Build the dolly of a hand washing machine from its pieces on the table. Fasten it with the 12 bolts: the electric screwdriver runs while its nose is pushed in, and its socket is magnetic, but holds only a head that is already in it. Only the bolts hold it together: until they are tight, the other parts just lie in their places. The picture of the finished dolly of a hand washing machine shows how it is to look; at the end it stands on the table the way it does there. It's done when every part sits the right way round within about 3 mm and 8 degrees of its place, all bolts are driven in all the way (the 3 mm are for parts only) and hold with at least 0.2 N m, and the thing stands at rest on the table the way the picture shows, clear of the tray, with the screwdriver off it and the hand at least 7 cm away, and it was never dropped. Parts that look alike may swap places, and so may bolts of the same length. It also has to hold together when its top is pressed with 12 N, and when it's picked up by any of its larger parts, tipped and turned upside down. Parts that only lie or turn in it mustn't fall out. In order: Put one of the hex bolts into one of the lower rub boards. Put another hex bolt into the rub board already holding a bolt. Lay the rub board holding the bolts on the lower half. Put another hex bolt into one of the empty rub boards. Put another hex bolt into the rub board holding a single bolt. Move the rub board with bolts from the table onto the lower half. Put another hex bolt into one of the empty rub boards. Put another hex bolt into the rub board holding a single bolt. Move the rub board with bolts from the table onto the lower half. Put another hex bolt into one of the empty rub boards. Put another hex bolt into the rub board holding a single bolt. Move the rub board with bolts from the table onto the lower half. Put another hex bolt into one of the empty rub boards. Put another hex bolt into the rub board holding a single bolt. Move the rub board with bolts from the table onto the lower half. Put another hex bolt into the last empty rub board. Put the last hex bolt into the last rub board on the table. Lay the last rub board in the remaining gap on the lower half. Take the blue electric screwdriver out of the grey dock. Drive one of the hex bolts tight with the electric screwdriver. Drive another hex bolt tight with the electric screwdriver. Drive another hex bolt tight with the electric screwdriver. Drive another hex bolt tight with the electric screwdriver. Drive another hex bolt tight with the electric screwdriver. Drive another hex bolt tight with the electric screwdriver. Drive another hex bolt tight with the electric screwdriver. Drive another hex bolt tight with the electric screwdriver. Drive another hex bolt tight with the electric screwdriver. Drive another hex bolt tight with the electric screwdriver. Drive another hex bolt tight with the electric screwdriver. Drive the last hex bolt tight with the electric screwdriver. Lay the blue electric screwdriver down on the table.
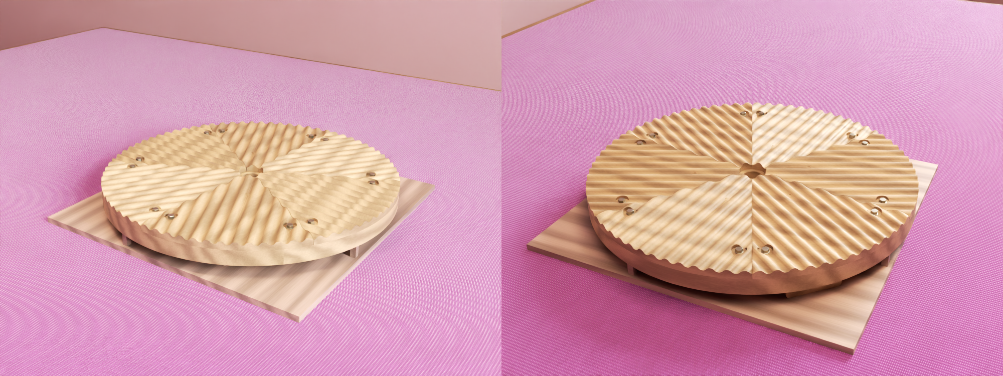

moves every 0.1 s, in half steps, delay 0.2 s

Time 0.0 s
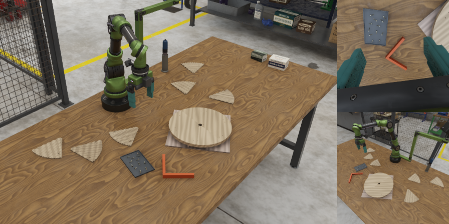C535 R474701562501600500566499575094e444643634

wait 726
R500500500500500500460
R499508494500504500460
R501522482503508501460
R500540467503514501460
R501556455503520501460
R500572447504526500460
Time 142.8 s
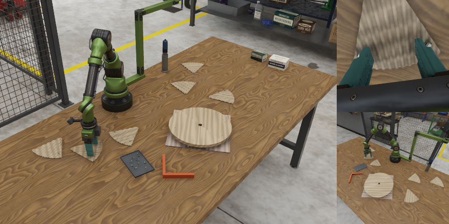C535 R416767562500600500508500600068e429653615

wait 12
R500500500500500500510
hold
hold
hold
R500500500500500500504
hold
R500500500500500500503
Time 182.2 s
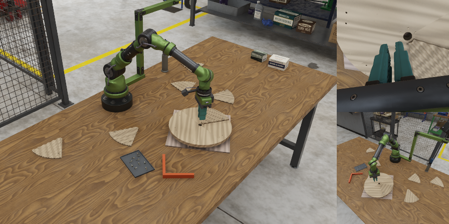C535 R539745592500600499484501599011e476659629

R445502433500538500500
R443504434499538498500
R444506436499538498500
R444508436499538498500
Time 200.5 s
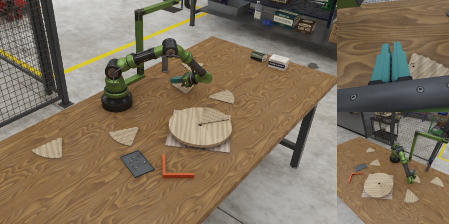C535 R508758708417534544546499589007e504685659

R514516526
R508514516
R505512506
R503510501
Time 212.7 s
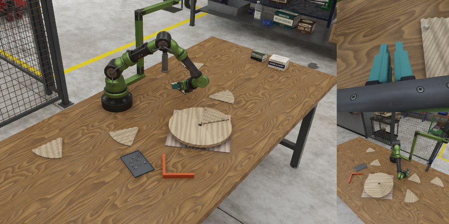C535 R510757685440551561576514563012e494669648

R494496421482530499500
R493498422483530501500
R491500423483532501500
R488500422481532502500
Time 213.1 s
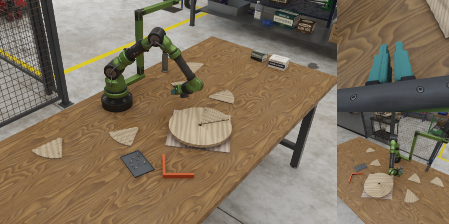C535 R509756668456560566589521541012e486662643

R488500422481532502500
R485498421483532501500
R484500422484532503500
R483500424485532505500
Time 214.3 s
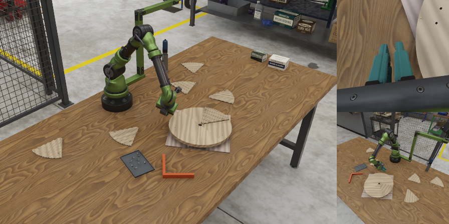C535 R498756618496582557587531462012e473654633

R475502426485534507500
R473504427485532507500
R473504427486532509500
R471502428488534508500
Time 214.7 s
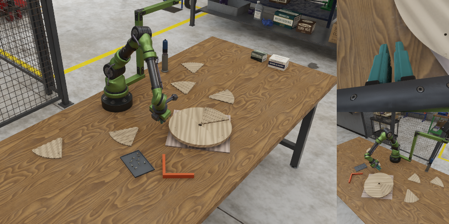C535 R492757602505587548573530439012e471655630

R468502427488534508500
R467504429488532508500
R467504429487532510500
R465504430487534510500
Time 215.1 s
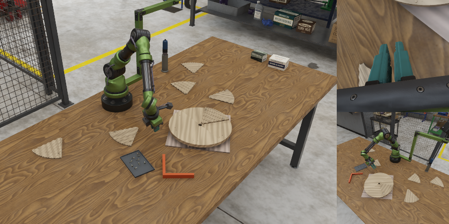C535 R486758586511592539554527420012e470657625

R464504431488534508500
R462506432489534510500
R460506433489534510500
R463504434489532510500
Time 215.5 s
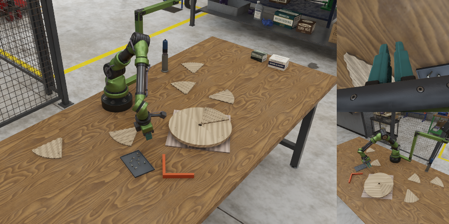C535 R478759571512595528530523407012e470661620

R464504437489532510500
R468504444491528509500
R472504454493524508500
R480504465495518504500
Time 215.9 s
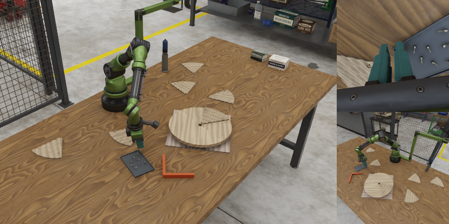C535 R470760558511598519506518402012e470665615

R487502477497512503500
R492502488
hold
R500500500
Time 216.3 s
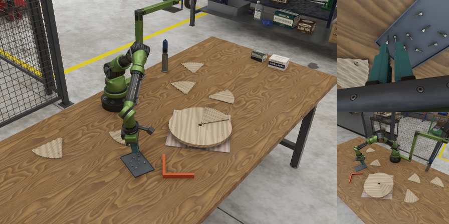C535 R466760552510598516496516401012e470668612

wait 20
R503500501
R511508499498502501500
R522518499499502503500
R526524499500502504500
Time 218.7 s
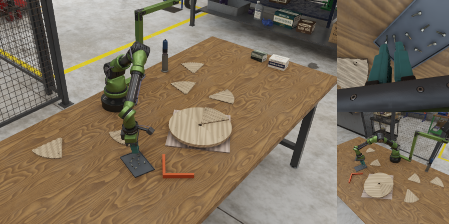C535 R467760552510598515496516401012e471668612

R524522500501504502500
R517520499
R508518498
R502514499
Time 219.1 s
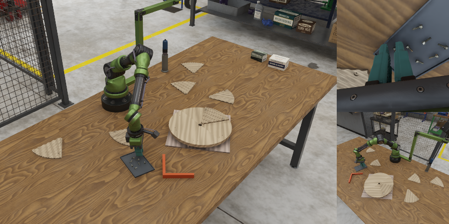C535 R472765552508598515493516402012e474671612

R500508500498500501500
R500506500
R500506500
hold
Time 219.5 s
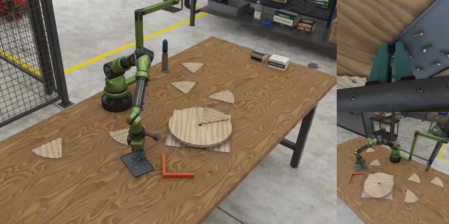C535 R473768552508599515493515401012e474672611

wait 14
R500502500500500500497
hold
hold
R500502500500500500508
R501502502502500499497
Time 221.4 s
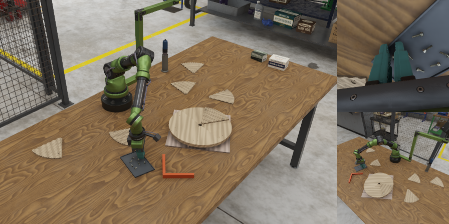C535 R472768552508599514493515401009e474672611

hold
hold
hold
hold
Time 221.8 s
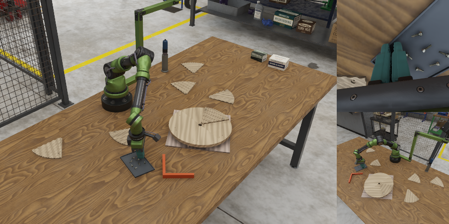C535 R472768552508599515493515401007e474673611

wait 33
R502496504
R503480505502498499500
R511466515503492497500
R525464535502482490500
R540470559505474487500e497462537
R551474571508470483500
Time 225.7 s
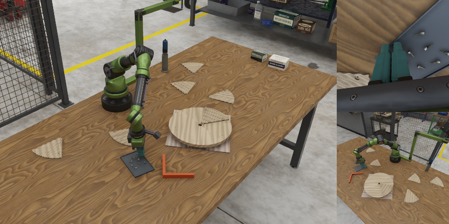C535 R474763554509598516497516401007e473668614

R556478578509468482500
R555480580509468482500
R554480583509468482500
R552480584511468482500
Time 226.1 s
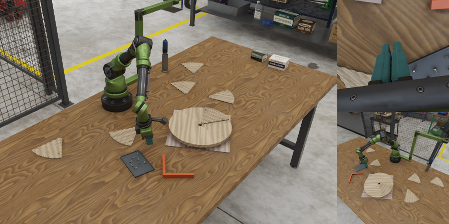C535 R485758570517596524522520404007e472660623

R550482585512468483500
R548484586512468483500
R547484588512468483500
R546484591513468485500
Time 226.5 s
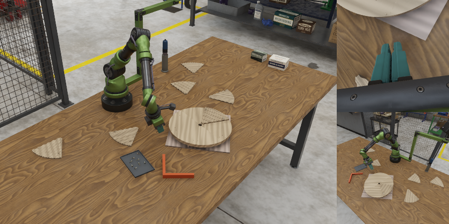C535 R496754588522591535546522414007e469654629

R545488592513468485500
R540490592515468484500
R537492591515468484500
R537494593516468486500
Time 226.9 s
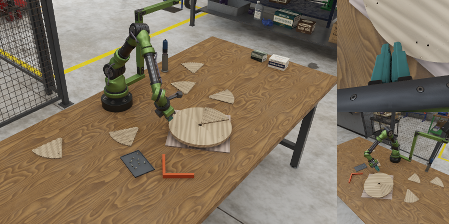C535 R506751608522585548568522430007e469652634

R535494594516468486500
R533494595518468487500
R531496596518468487500
R529498597516468488500
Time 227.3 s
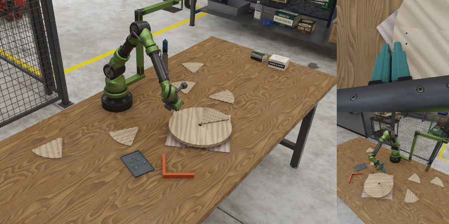C535 R514749628517576563585521451007e470652637

R527500597517470490500e529514515
R528502599519470489500
R526504600520470491500
R523504597520470491500
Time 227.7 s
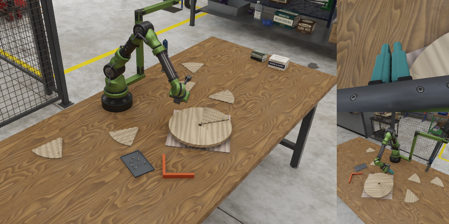C535 R520749649507566575595518475007e476654640

R523506597520468491500
R521510598521468493500
R518512600521470493500
R516514601522472494500
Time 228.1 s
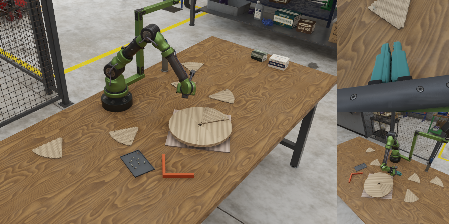C535 R526750670492554584599513501007e485661641

R515514599522470496500
R514516597522470496500
R511516594522472496500
R508516584519476498500
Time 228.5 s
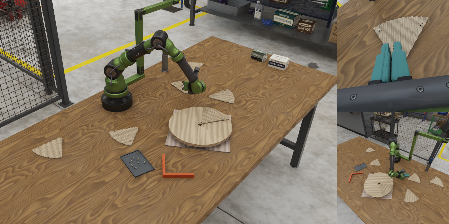C535 R529753692474541588596507525007e495672645

R507512567514482498500
R505510548511488499500
R504506531508492498500
R503502516
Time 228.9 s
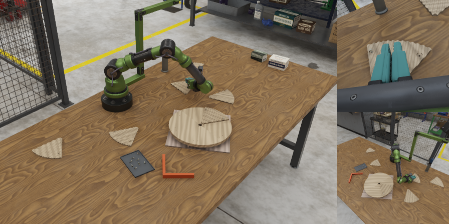C535 R531756709460530587591501542007e503683650

hold
hold
hold
hold
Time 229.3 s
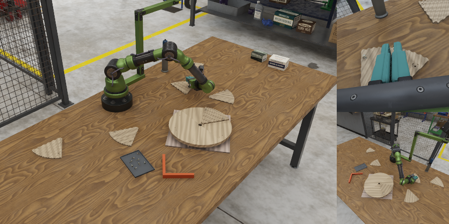C535 R531757712458528586590499544007e503684651

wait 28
R505502502
R515508509
R526514514
R533518518
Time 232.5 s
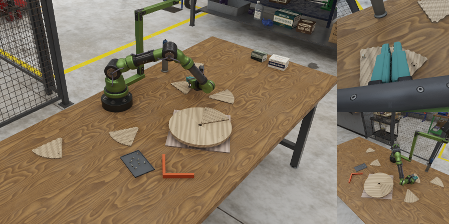C535 R533757712458528586590500544007e504686651

R530518517
R518514511
R510512507500500500500
R505510502
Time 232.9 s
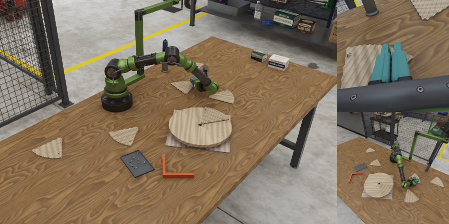C535 R539761716458528586590500544007e507693654

R502508499
R500506500
R500504500
R500504500
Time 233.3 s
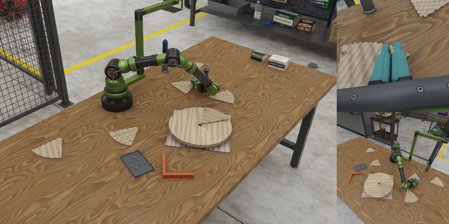C535 R539763716458528586590500544007e507695654

R500506500
hold
hold
hold
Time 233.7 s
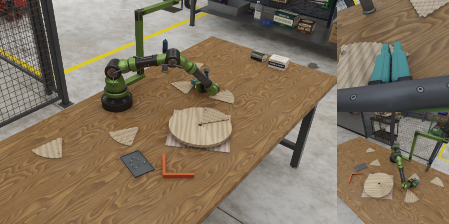C535 R540763716458527586590500544006e508695654

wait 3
R497504499
hold
R497502499
R497502499
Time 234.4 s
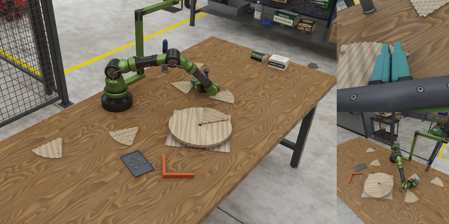C535 R539763716458527586590500544007e507695654

hold
R499502498
hold
R502502499
hold
R501502502
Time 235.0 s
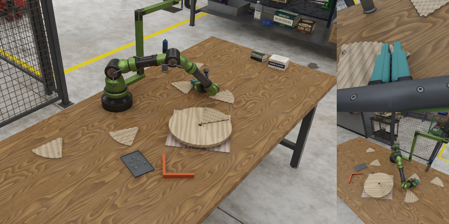C535 R539763716458527586590500544007e507695654

hold
hold
R498502501
hold
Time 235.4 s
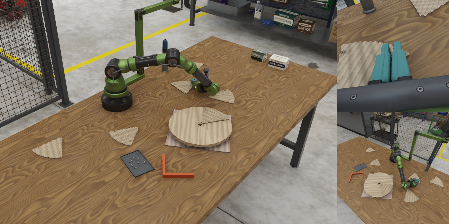C535 R539763716458527586590500544006e507695654

R500504500
hold
hold
R500498500
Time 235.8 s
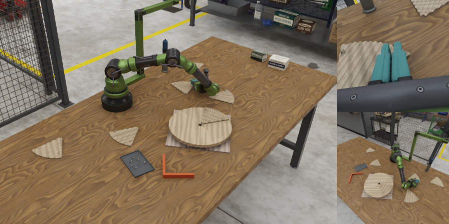C535 R539764716458528586590500544007e508695654

hold
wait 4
R500502500
hold
hold
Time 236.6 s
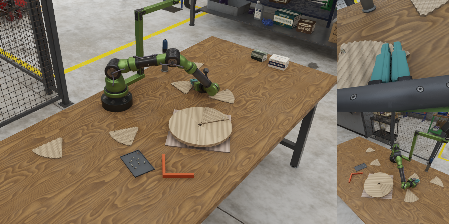C535 R539764716458528586590500544007e508695654

R500500500500500500507
hold
hold
hold
hold
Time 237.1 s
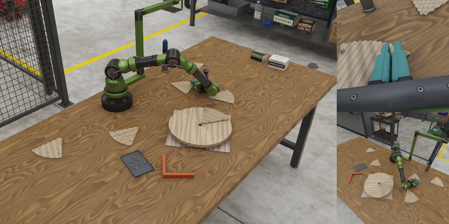C535 R539764716458528586590500544014e508695654

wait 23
R500498500
R500488500499500498500
R500478500500498496500
R499482498500494487500
R499490498500492476540
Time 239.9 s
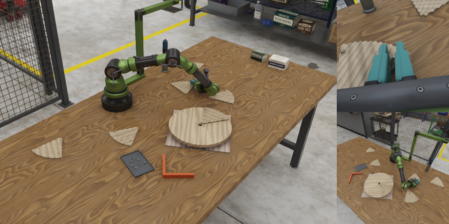C535 R539762716458528586590499544014e507693654

R498494501501490469540
R498494501500488467540
R497492499500486467540
R497492499500484467540
